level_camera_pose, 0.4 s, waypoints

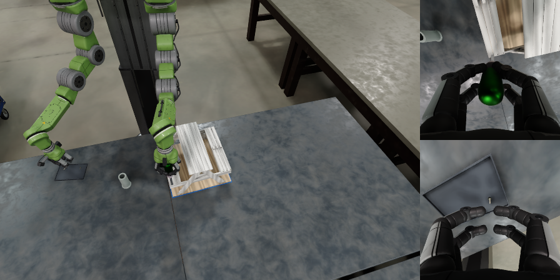R -768 1114 728, 3 100 8, -94 0 34, 11, tips 18 -13 130, 18 14 131, -18 13 130, -18 -13 130. L -175 916 563, -5 100 -3, 100 5 0, 7, tips 22 10 142, 18 -13 143, -18 -6 141, -18 11 142. Base. Camera 1909, 0 78 62, 100 0 0
R308779432503600508406500534011t500500500i500500500m500500500r500500500 L456729391495600497600505500007t500500500i500500500m500500500r500500500 B500500500

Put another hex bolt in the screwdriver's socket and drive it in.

R308778432503600508406500534011m500501501r500499501 L456724389495600497600505500000t495486492i500527485m500519488r500474485
